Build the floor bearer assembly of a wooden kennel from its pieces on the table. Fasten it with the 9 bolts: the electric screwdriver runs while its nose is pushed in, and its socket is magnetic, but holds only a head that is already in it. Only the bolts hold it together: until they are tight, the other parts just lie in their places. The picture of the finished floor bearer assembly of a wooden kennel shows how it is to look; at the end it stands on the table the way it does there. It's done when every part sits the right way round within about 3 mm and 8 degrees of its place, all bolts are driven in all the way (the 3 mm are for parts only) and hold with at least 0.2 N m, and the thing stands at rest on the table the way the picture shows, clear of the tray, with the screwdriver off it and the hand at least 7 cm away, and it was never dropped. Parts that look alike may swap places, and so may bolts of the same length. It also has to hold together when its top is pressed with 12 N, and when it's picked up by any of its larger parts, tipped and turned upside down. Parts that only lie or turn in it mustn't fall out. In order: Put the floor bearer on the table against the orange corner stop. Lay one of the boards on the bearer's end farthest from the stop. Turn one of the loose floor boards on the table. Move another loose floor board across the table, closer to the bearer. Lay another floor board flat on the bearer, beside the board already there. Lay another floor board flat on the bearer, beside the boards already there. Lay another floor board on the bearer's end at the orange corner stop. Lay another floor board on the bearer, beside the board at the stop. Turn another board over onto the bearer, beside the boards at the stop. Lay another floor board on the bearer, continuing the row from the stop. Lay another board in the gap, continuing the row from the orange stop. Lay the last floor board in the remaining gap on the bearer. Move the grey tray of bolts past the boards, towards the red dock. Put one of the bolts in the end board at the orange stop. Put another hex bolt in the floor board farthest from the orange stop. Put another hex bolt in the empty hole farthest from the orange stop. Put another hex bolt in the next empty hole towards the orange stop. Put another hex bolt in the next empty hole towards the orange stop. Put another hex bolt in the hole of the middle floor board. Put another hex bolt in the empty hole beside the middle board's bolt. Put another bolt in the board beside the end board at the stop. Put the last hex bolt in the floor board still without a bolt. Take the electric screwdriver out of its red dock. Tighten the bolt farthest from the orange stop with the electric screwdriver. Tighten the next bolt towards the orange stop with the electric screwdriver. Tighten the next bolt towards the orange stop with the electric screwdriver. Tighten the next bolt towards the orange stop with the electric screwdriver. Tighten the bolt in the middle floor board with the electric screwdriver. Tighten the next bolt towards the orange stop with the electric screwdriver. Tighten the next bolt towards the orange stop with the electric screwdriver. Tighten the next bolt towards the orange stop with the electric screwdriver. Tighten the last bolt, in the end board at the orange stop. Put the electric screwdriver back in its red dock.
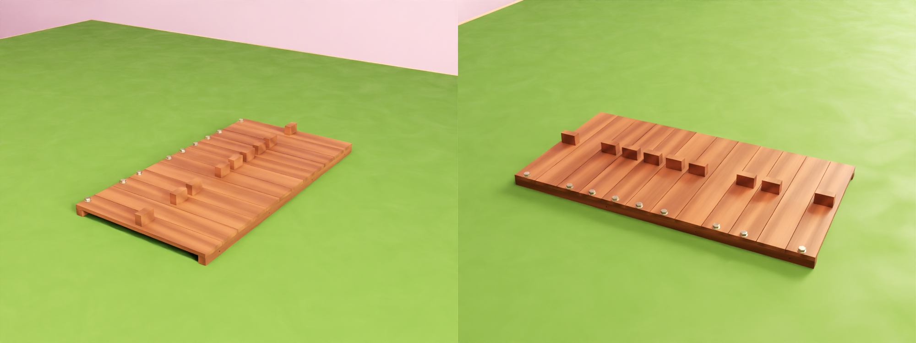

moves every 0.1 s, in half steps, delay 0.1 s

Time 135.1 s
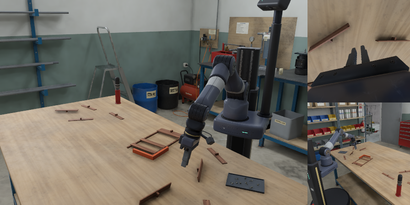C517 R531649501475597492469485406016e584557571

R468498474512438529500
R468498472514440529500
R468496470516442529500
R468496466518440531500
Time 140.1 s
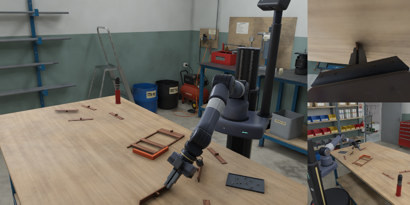C517 R513662483443579477566527430004e582577562

hold
hold
R500498502500500500504
hold
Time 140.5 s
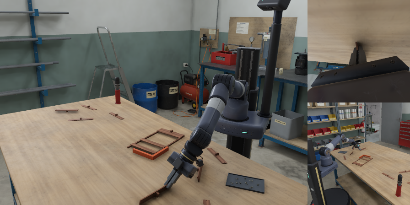C517 R513662483444579478566527430004e582577562

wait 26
R500496502
R502480504500502500500
R502460506500506500500
R503442520500524500500
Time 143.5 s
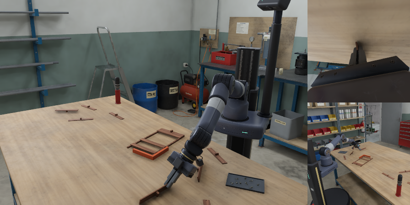C517 R513659483443579478565527429004e583574563

R504438538500546500500
R510450555500560500500
R515470571500566500500
R519482573500568502500
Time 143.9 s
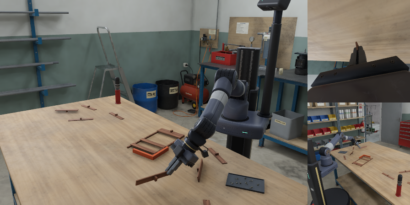C517 R515649492439580499537527411004e586570563

R521486571502570502500
R523492569502570500500
R522496567500568498500
R522500567500568500500
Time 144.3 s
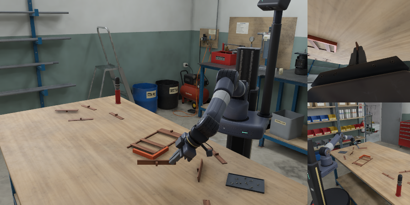C517 R519646507446579529488527404004e586573562

R524500565502568500500
R524500565502568500500
R522498565500568498500
R524498563500568498500
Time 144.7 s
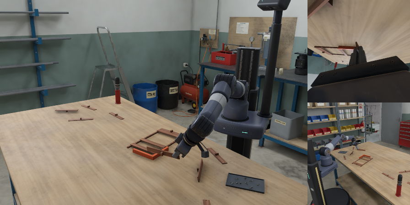C517 R524646521467579552443527422004e582578562

R526500560500568500500
R526500558502568500500
R524498559500568498500
R524500559500568498500
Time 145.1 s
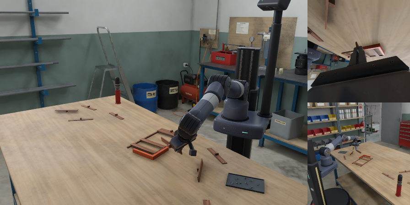C517 R530646533497579562413528460004e575577566

R526502558500568500500
R526504556500566500500
R528506558500566500500
R528516560500566498500
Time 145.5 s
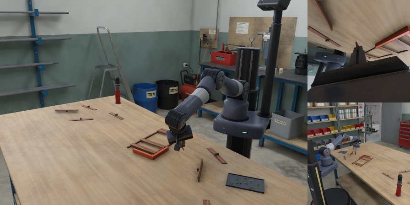C517 R535647545527579555404527508004e569568575

R528526556500566498500
R521538541500558500500
R514544525500546500500
R507542512498526500500
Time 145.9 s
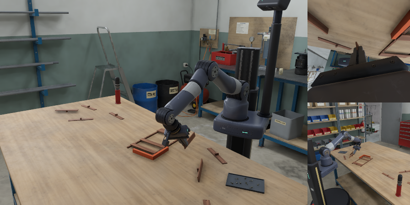C517 R541654555549578538418528550004e564564583

R502534504
R502518500500502500500
hold
hold
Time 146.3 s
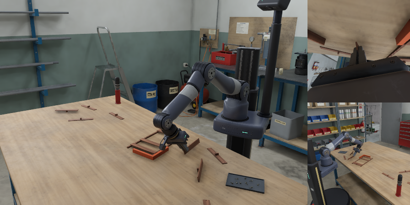C517 R541660556552578533422528556004e562566583

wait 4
R500500500
R500502500
R502504500
hold
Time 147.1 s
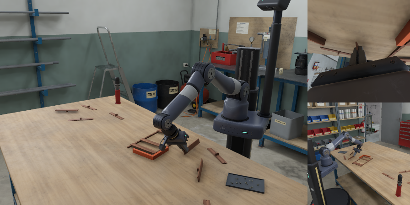C517 R541660556552578534422528556004e562567583

R500502500
R500502502
R500502502
R500502502
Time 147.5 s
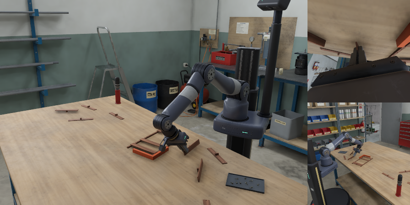C517 R541661556552578534422528556004e562567583

R500504502
R500504502
R500504500
R500502500
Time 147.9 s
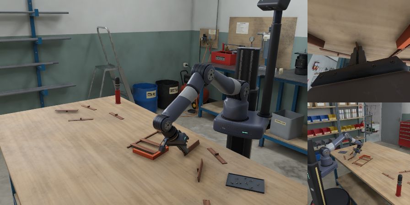C517 R541662556552578534422528556004e562568583

hold
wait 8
R500498502500500502515
R500498502500500502507
hold
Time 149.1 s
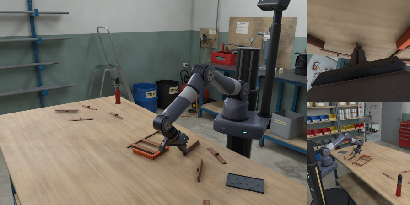C517 R541662556552579534422527556010e562568583

hold
hold
R502494500
R502490502
R502484504
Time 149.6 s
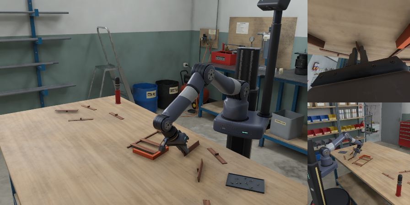C517 R541661556552579534422527556011e562567583

R502480504
R500476502
R500476500
R500480500
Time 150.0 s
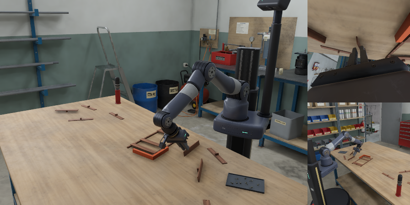C517 R541656556552579534422527556011e563564584

R500488500
hold
hold
hold
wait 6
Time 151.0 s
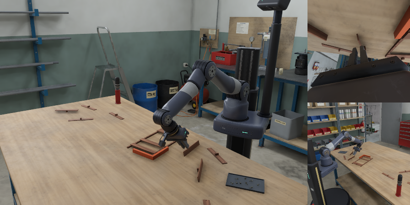C517 R541655556552579534422527556011e563563584

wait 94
R502488498498498500500
R501472490498498498500
R505468480490492493510
R508478467473480484500
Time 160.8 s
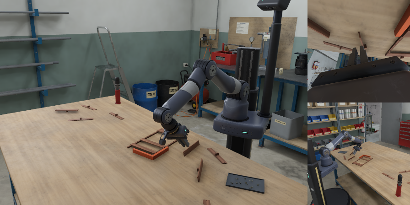C517 R541651553553579532421531553013e564562584

R512488461461468479500
R511494459454464475500
R511496459450464475500
R510498461448464477500
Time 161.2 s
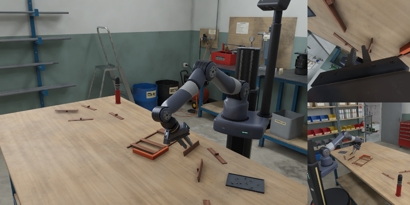C517 R543649544560577520420558516021e563565583

R508496463449466481500
R508496463447466483500
R508496465447464483500
R508498465447466485500
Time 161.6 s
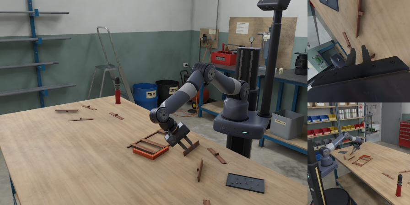C517 R545649536567574507430565470021e562568583

R510502465445468488500
R510502467443468490500
R510502467443468492500
R510502467443468494500
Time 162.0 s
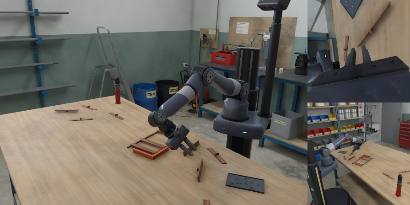C517 R547649528572569494448549430021e560571582

R510502463442470496500
R508504463442472496500
R508506463444474498500
R506512468452478499500
